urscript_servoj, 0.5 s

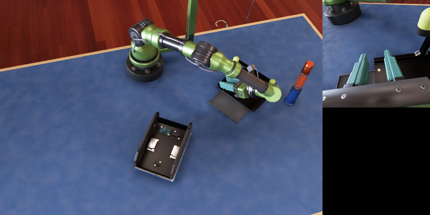R joints -30 71 35 62 -67 149 -29, 210 304 55, -76 -48 -44, -54 84 0, 34. Camera 962 -178 1086, -55 15 -82, 26 97 0
servoj([-0.5235, 1.2377, 0.6158, 1.0868, -1.1757, 2.6047, -0.5128])
rq_move(162)

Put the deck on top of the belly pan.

servoj([-0.5027, 0.9905, 0.7085, 1.2199, -0.9997, 2.3378, -0.2300])
rq_move(154)
